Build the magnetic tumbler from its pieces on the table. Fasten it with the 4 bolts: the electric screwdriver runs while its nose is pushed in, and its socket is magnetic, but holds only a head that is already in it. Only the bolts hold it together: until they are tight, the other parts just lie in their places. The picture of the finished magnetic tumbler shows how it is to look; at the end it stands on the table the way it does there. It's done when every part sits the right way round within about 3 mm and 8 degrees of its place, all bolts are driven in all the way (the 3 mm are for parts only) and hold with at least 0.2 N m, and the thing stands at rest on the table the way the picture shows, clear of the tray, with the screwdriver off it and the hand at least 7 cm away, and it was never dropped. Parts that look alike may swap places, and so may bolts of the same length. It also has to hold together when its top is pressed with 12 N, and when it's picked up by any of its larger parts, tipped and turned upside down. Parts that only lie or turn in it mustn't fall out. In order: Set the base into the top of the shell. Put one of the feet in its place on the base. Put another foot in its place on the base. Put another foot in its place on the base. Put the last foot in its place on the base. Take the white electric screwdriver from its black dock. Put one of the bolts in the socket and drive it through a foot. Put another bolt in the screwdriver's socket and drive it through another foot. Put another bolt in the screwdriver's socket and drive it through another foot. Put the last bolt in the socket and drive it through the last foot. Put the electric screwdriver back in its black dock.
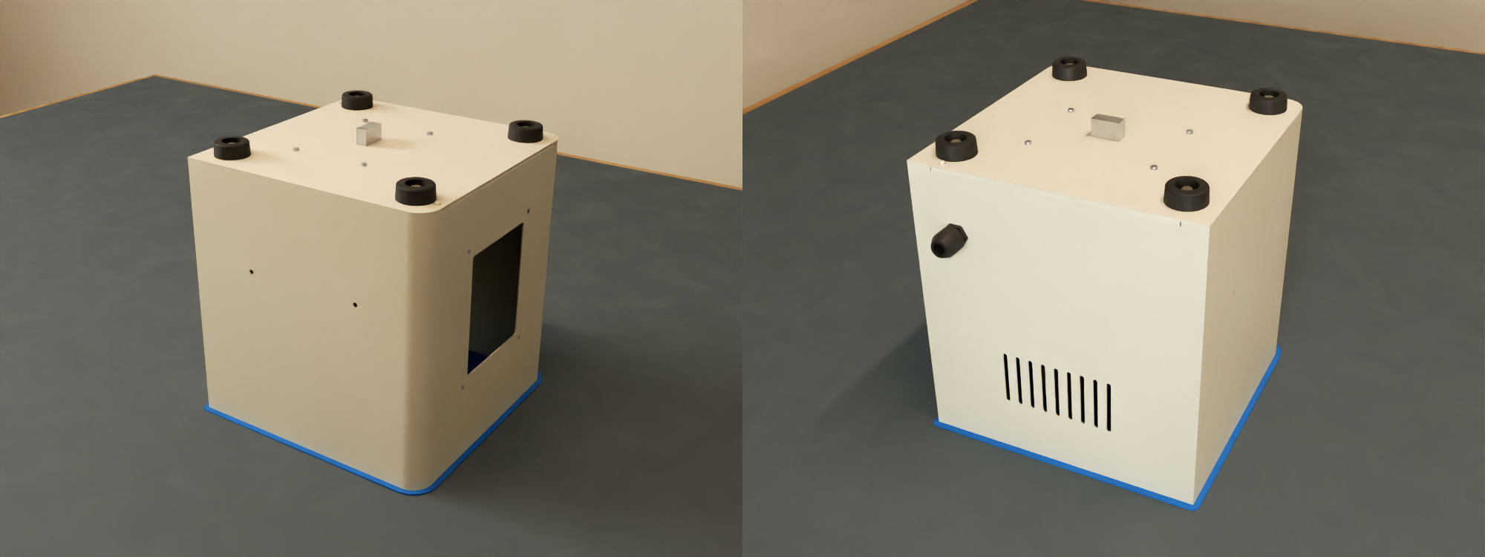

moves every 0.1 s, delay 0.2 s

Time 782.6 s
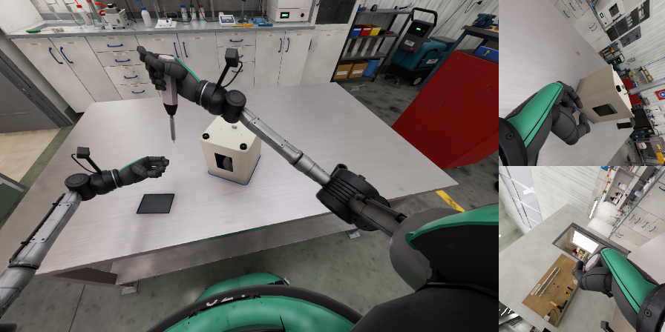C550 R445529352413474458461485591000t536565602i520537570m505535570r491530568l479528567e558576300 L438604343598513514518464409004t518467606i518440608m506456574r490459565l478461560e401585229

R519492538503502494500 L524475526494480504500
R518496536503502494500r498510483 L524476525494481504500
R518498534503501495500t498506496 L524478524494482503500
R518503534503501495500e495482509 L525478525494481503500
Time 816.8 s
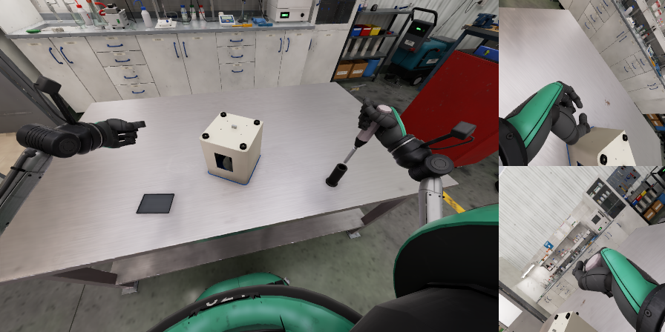C550 R575562355411494544545481588000t536565602i520536570m505535570r491530568l479528567e584598237 L421578355566534567573454450004t518467606i518440608m506456574r490459565l478461560e393577230

hold
R500499499499500499500
hold
hold
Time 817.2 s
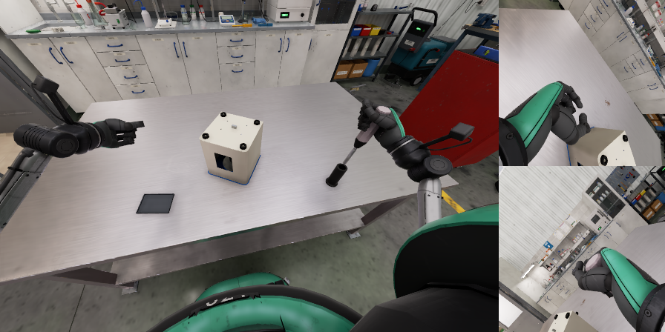C550 R575562356411494544545482588000t536565602i520537570m505535570r491530568l479528567e584598237 L421578355566534567573454450004t518467606i518440608m506456574r490459565l478461560e393577230

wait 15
Rt498506496
hold
hold
hold
R500501500r498510482
R500504500
R500506500
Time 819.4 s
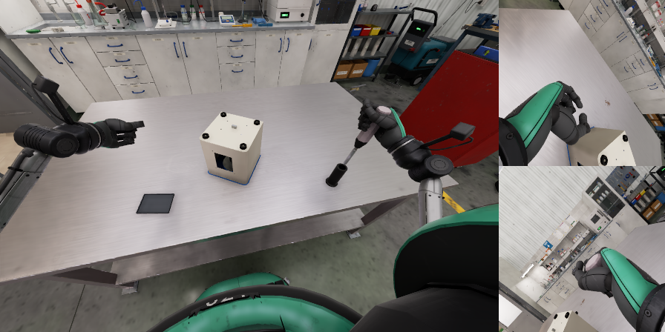C550 R575562356411495544545482588000t536565602i520536570m505535570r491529567l479528567e584598237 L421578355566534567573454450004t518467606i518440608m506456574r490459565l478461560e393577230

R500506500
R500504500
R500502500
hold
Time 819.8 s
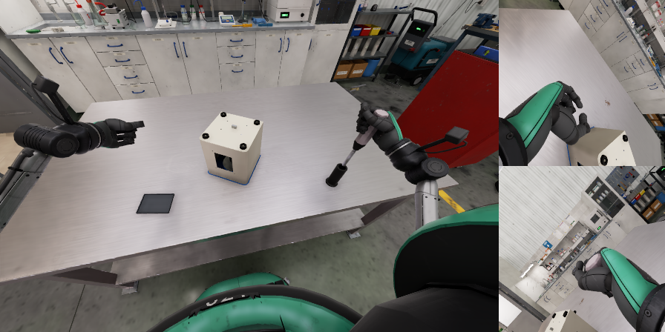C550 R575565356411495544545482588000t536565602i520536570m505535570r491529567l479528567e583599237 L421578355566534567573454450004t518467606i518440608m506456574r490459565l478461560e393577230

Rr499511483
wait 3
R500499499
R500501499
R500502500
R499503500
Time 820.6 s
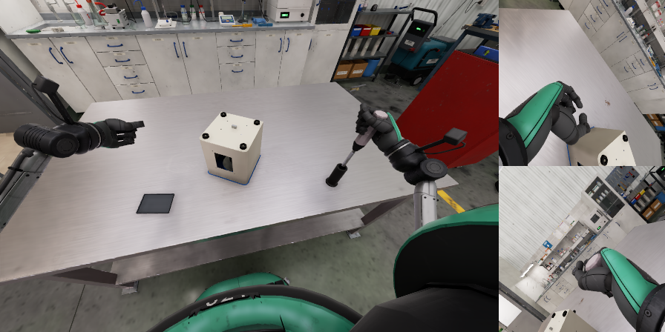C550 R575566356411495544545482588000t536565602i520536570m505535570r491529567l479528567e582599236 L421578355566534567573454450004t518467606i518440608m506456574r490459565l478461560e393577230

R499503500
R500503500
R500503500
R500503499
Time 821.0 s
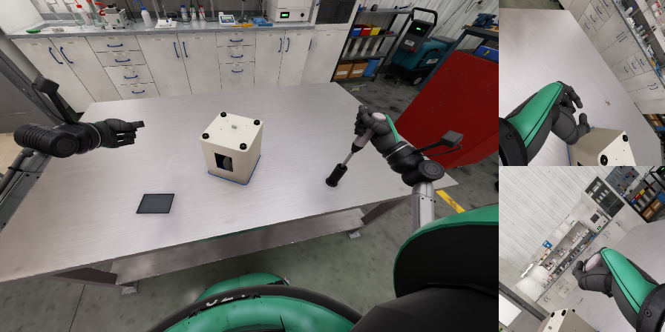C550 R575567356411495544545482588000t536565602i520536570m505535570r491529567l479528567e581599237 L421578355566534567573454450004t518467606i518440608m506456574r490459565l478461560e393577230

R500503499
R500503499
R500503499
R500503500
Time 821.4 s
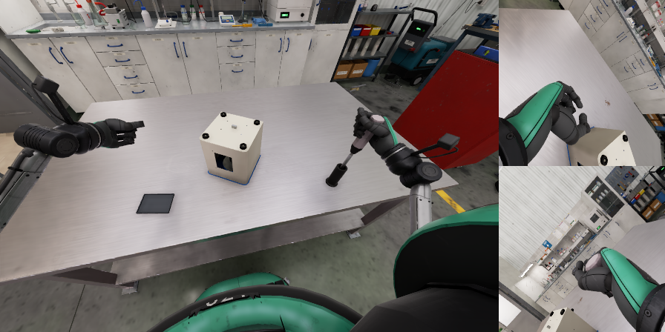C550 R575569356411495545545482588000t536565602i520536570m505535570r491529567l479528567e580600236 L421578355566534567573454450004t518467606i518440608m506456574r490459565l478461560e393577230

R500502500
R500501499
R500500499
hold
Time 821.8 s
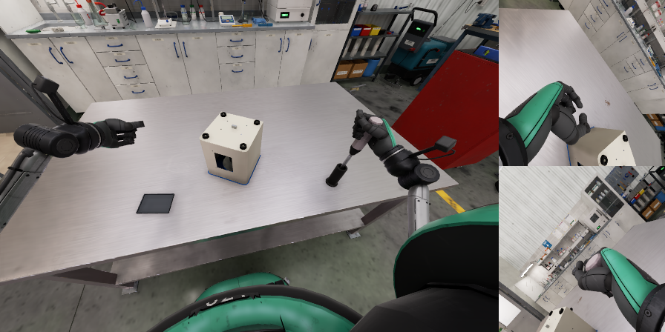C550 R575570356411495544545482588000t536565602i520536570m505535570r491529567l479528567e580600236 L421578355566534567573454450004t518467606i518440608m506456574r490459565l478461560e393577230

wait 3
R500500500
R500503500
R500508500
R500513500
R500517500e497500498
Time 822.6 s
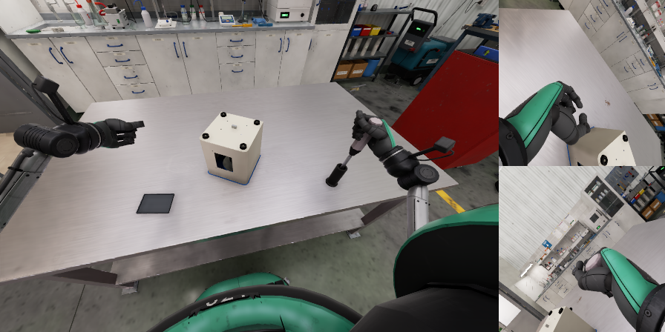C550 R575572356411495544545482588000t536565602i520536570m505535570r491529567l479528567e579600236 L421578355566534567573454450004t518467606i518440608m506456574r490459565l478461560e393577230

R500521500e502498495
R500522500e502499496
R500521500
R500516500e498501499
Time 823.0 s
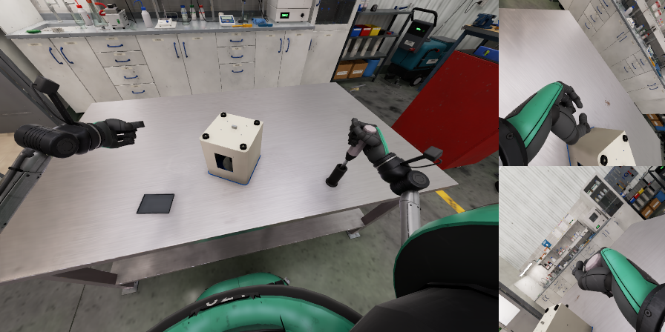C550 R575580356411495544545482588000t536565602i520536570m505535570r491529567l479528567e578600236 L421578355566534567573454450004t518467606i518440608m506456574r490459565l478461560e393577230

R499512499e502499498
R499510499e504498497
R500508499l498512481e505498498
R501506499
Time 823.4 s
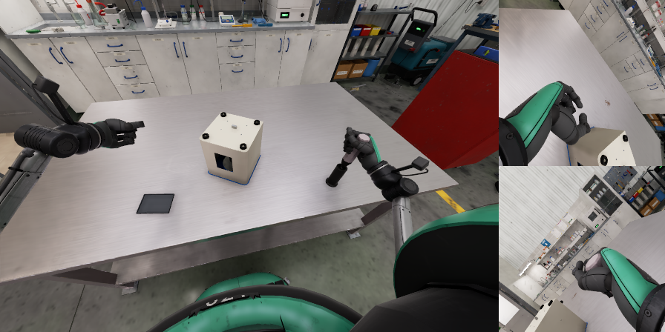C550 R575588356411494545545482588000t536565602i520536570m505535570r491529567l479528567e577601235 L421578355566534567573454450004t518467606i518440608m506456574r490459565l478461560e393577230

R501505500e502499499
R500504500
R501503500
Rr498511484
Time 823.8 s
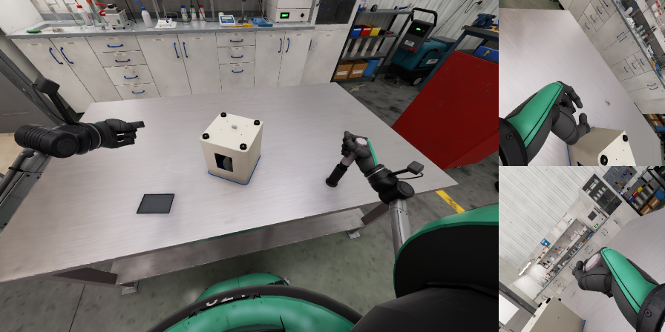C550 R575590356411494545545483588000t536565602i520536570m505535570r491529567l479528567e578600235 L421578355566534567573454450004t518467606i518440608m506456574r490459565l478461560e393577230

hold
hold
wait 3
R502501500501500500500t498500500i500503496m500503496r499506493l499509488
Rt499493507i500499510m500502500r499505495
